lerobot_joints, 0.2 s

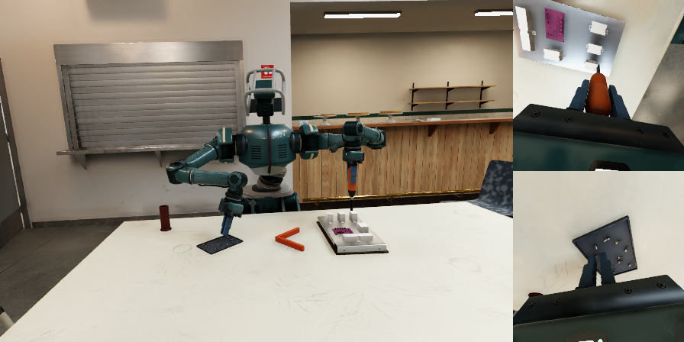R joints 69 41 -82 105 -123 100 -56, 465 -218 35, 16 -30 -94, 88 47 0, 9. L joints 92 70 -78 117 -83 102 -46, 386 312 200, 0 0 -100, -100 5 0, 34. Torso joints 317. Base. Camera 1565 -147 467, -98 6 -18, 6 100 -4
{"right_j1.pos": 68.6, "right_j2.pos": 40.7, "right_j3.pos": -81.8, "right_j4.pos": 105.3, "right_j5.pos": -123.3, "right_j6.pos": 99.9, "right_j7.pos": -55.5, "right_grip.pos": 8, "left_j1.pos": 91.9, "left_j2.pos": 70.1, "left_j3.pos": -77.6, "left_j4.pos": 116.7, "left_j5.pos": -83.1, "left_j6.pos": 102.4, "left_j7.pos": -45.7, "left_grip.pos": 31, "t1.pos": 317.2, "forward.pos": 0.0, "left.pos": 0.0, "turn_left.pos": 0.0}

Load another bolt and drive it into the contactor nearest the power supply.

{"right_j1.pos": 68.6, "right_j2.pos": 40.7, "right_j3.pos": -81.8, "right_j4.pos": 105.3, "right_j5.pos": -123.3, "right_j6.pos": 99.9, "right_j7.pos": -55.5, "right_grip.pos": 9, "left_j1.pos": 92.1, "left_j2.pos": 70.1, "left_j3.pos": -77.6, "left_j4.pos": 116.7, "left_j5.pos": -83.1, "left_j6.pos": 102.5, "left_j7.pos": -45.6, "left_grip.pos": 0, "t1.pos": 317.3, "forward.pos": 0.0, "left.pos": -0.2, "turn_left.pos": 0.0}
